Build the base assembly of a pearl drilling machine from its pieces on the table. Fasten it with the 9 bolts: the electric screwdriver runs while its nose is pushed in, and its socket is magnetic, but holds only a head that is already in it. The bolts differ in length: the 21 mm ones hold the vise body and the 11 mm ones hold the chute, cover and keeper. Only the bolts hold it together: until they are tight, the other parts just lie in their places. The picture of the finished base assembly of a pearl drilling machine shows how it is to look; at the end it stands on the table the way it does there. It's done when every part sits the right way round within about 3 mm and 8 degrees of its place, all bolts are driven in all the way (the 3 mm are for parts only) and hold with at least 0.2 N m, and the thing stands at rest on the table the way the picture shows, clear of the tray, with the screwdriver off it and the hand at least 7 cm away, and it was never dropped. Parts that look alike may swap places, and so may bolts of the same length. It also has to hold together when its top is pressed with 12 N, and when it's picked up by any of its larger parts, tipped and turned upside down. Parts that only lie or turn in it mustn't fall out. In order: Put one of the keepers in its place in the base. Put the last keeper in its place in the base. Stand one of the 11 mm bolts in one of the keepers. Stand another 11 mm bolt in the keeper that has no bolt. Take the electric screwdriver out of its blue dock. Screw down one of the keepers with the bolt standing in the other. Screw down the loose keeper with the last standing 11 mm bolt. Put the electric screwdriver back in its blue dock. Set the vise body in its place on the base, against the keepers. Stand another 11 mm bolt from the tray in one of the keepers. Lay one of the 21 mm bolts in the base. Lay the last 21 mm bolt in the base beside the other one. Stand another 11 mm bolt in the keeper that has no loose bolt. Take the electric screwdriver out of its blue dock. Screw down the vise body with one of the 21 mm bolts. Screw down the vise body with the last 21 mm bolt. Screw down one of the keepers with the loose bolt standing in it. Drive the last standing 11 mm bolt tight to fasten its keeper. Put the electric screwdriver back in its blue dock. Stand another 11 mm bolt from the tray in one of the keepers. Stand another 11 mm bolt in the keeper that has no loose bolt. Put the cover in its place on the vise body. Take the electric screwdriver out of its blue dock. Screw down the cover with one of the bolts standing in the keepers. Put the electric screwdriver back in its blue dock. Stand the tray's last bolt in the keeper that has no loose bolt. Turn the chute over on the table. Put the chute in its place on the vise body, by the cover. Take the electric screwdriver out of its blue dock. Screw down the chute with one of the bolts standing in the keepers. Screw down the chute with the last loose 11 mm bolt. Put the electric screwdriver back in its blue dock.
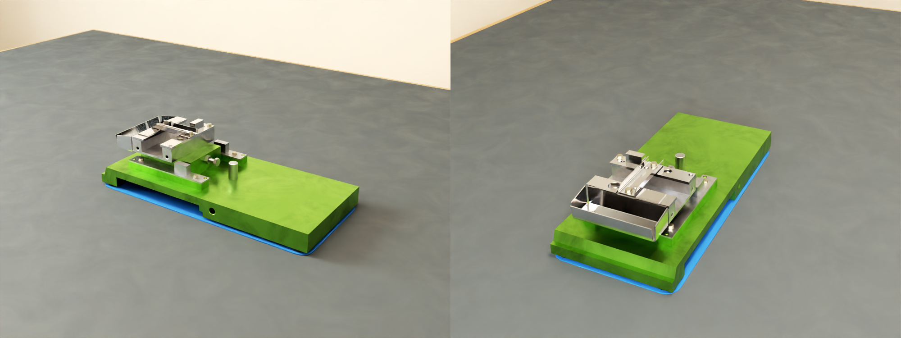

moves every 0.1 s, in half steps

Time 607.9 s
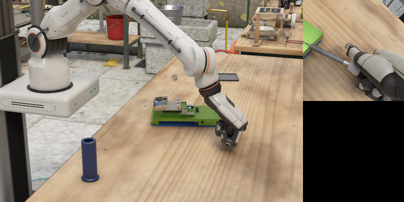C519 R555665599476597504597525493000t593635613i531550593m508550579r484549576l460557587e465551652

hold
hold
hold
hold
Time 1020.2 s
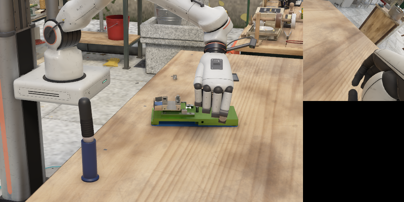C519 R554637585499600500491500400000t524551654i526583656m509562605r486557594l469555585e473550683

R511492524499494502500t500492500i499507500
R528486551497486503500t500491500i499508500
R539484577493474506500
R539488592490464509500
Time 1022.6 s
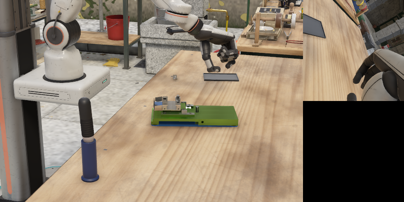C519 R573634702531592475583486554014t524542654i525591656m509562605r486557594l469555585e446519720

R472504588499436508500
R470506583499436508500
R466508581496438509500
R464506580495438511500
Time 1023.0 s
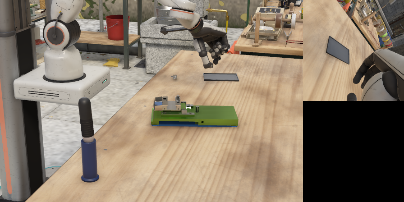C519 R565636725535593489544494590014t524542654i525591656m509562605r486557594l469555585e448520720

R464506580495438511500
R465508572494438510500
R467508568493438512500
R467506564491440511500
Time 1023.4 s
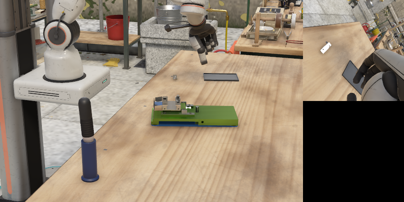C519 R557638742530595498498503600014t524542654i525591656m509562605r486557594l469555585e455522723

R465506563491438511500
R462502560488440512500
R459502556487440514500
R460506553486440513500
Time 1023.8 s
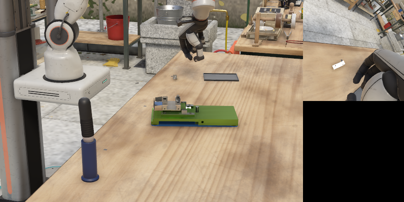C519 R547639756522598501453510588014t524542654i525591656m509562605r486557594l469555585e462526728

R461512551486442513500
R458512554484442513500
R455512555483440515500
R453512554481440514500
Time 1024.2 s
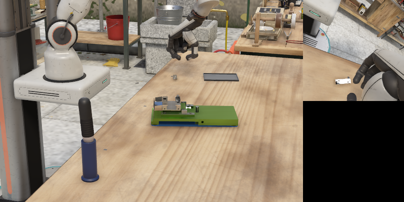C519 R538642767513599496418513556014t524542654i525591656m509562605r486557594l469555585e468530738

R454514552480444516500
R452516552480446516500
R452524547480450516500
R449532544485460515500
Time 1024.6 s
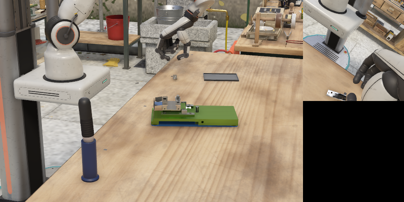C519 R527646777506599486402508516014t524542654i525591656m509562605r486557594l469555585e471536750

R452538536490474513500
R466540525494486510500
R479534513494494508500
R491516505
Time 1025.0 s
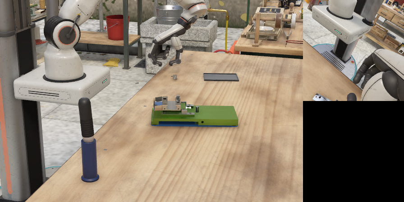C519 R519654783500598479400501502014t524542654i525591656m509562605r486557594l469555585e474541758

R497504501502500501500
hold
hold
hold
hold
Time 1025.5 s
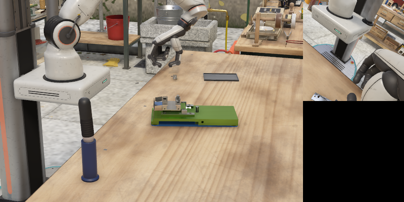C519 R519655783500598480400500502014t524542654i525591656m509562605r486557594l469555585e474542758

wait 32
R499498497
R515504489
R537514479
R544520473
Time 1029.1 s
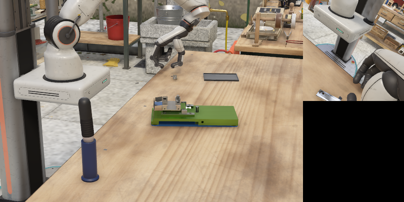C519 R523656781499598480400500502014t524542654i525591656m509562605r486557594l469555585e477544758

R539522475
R526522480
R515522489
R507512494
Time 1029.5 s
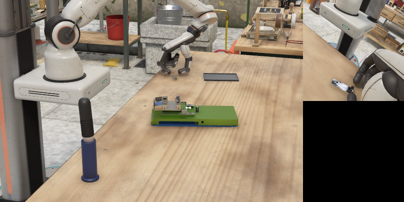C519 R530662777499598480400499502014t524542654i525591656m509562605r486557594l469555585e482549757

hold
R496496498501498498500
hold
R498498499
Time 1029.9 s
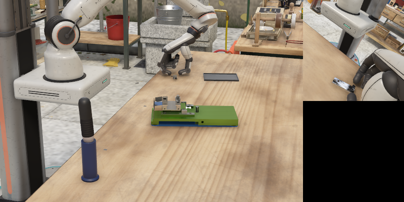C519 R530662776500598480400500502014t524542654i525591656m509562605r486557594l469555585e482549757

hold
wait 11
R497500497
R497504497
R497504497
